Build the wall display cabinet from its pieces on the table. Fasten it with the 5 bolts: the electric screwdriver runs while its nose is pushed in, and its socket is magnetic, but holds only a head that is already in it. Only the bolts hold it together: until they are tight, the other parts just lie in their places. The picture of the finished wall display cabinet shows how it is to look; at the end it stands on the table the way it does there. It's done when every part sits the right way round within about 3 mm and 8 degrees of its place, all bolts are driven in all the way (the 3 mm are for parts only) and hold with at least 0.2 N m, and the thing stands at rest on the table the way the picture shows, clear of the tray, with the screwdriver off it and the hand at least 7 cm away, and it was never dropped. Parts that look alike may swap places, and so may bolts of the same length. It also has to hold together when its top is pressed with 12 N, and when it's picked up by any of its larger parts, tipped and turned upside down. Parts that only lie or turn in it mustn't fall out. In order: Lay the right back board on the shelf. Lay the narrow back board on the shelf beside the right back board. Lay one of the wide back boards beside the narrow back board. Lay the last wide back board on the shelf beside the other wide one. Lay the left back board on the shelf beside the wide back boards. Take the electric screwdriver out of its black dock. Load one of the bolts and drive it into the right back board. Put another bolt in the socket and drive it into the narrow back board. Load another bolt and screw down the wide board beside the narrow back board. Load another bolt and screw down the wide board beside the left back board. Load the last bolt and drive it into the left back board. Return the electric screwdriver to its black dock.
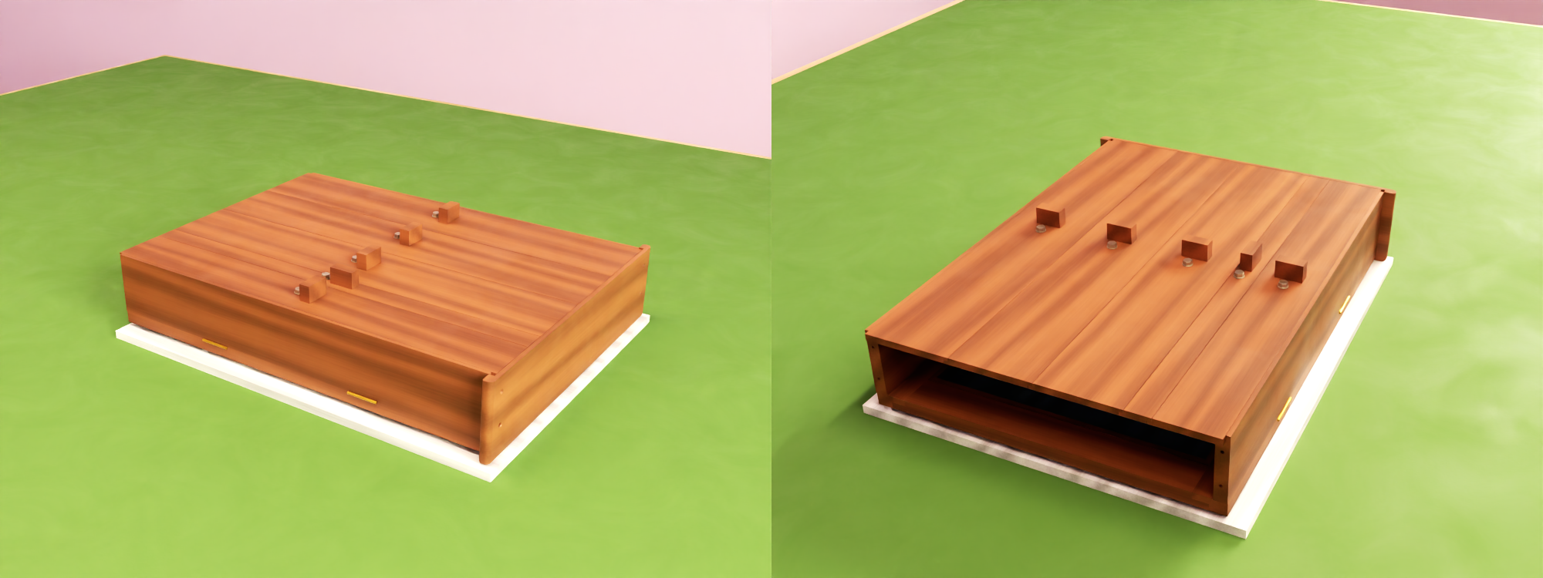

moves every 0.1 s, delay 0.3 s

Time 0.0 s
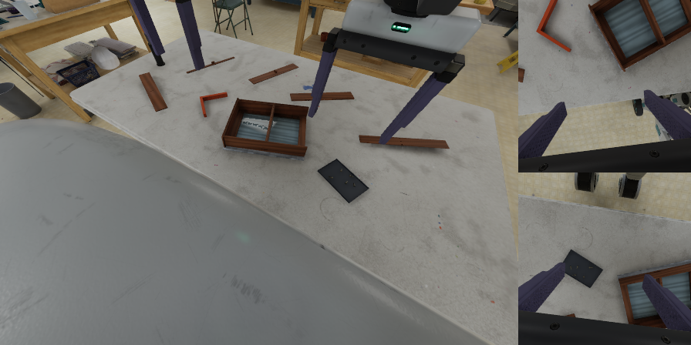C558 R542561315499600499414500552128e588518261 L448555369500600499585499447128e401496311 E532558

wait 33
E499500
E483496
E455489
E423481
E402476
E399476
E418480
hold
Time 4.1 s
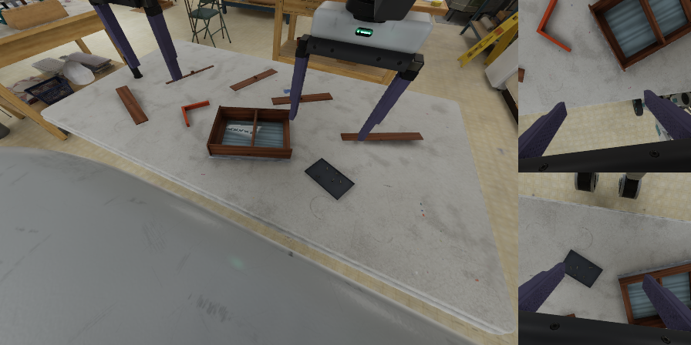C556 R529562321499600499407500538128e583518274 L428556359500600499592499461128e390496294 E523556

hold
hold
hold
hold
hold
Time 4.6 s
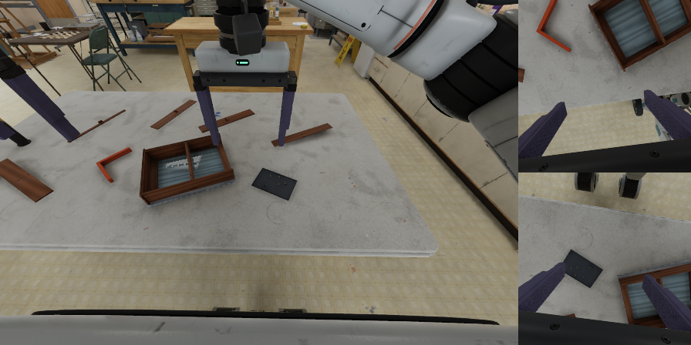C550 R493563324500600499400500500128e561520302 L385558321501600499600499499128e375498246 E501550

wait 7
L500500501
L500499502502500500500
L500498504504501500500
L500497506505502500500e499498495
L501496509507502500500
L502495512508502500500e500498492
L502494514510503499500e500498490
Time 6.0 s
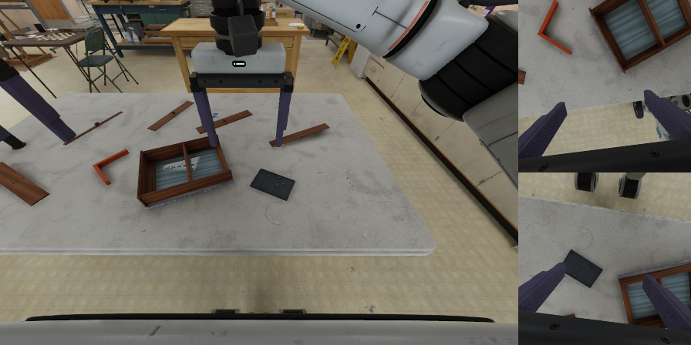C550 R493564324500600499400500499128e560520302 L384557321501600502600499499128e374499245 E500550

L502491515512503499500e498498488
L503489517514503499500e497499486
L504487518515504500500e497500486
L505484520516505500500e497501484
L506481521518506500500e497502483
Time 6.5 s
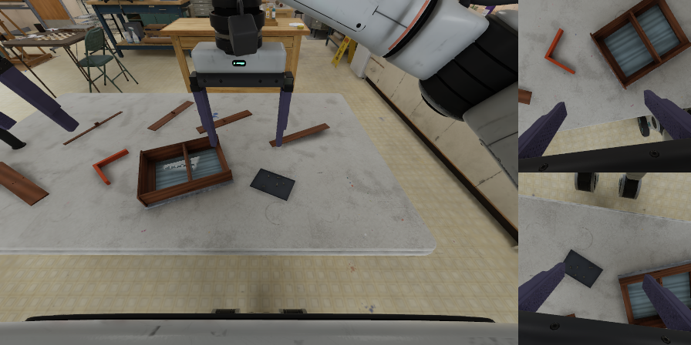C550 R493563324500600499400500499128e560520302 L385554327502598519600499494128e374497240 E500550

L508478521520506499500e496503481
L510474521521506499500e496504480
L511470521523507500500e495507481
L511469521524507500500e494510481
L511469520525507501500e493514482
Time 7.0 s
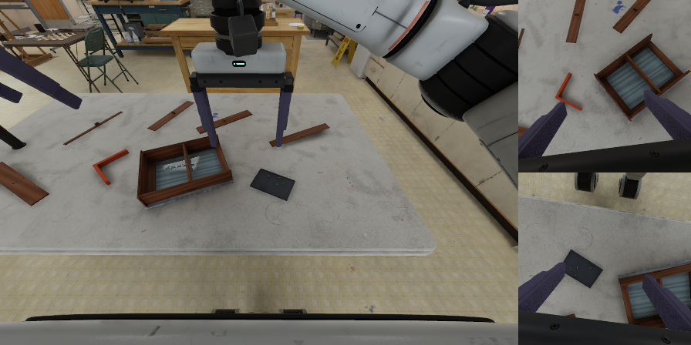C550 R493564324500600499400500499128e560520302 L388545338506587548599502485128e372498231 E500550

L511474520526506502500
L513483520526506503500
L515493519523507503500
L517499517520508503500e490527503
L519501514518508504500e491528506
